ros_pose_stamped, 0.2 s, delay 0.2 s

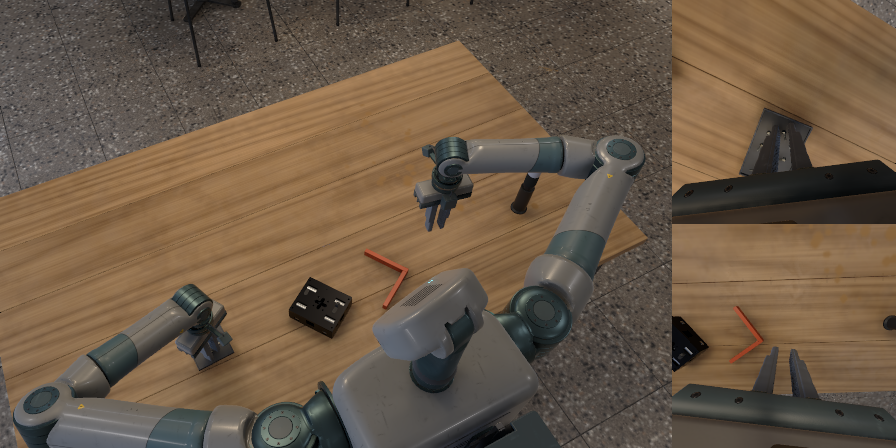R 473 -329 177, 0 0 -100, -17 -98 0, 21. L 472 299 19, 0 0 -100, -57 82 0, 16. Base. Camera -162 278 1403, 50 -26 -83, -45 -90 1
right_pose: {position: {x: 0.4733, y: -0.3287, z: 0.1767}, orientation: {x: 0.996, y: -0.087, z: -0.001, w: 0.001}}
right_gripper: {position: 0.0212}
left_pose: {position: {x: 0.4721, y: 0.2985, z: 0.0193}, orientation: {x: -0.300, y: 0.954, z: 0.001, w: 0.001}}
left_gripper: {position: 0.0158}
base: {forward: 0.0000, left: 0.0000, turn_left: 0.000}

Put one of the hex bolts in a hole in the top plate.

right_pose: {position: {x: 0.4732, y: -0.3288, z: 0.1768}, orientation: {x: 0.996, y: -0.087, z: -0.001, w: 0.001}}
left_pose: {position: {x: 0.4721, y: 0.2984, z: 0.0155}, orientation: {x: -0.301, y: 0.954, z: 0.000, w: 0.002}}
left_gripper: {position: 0.0000}
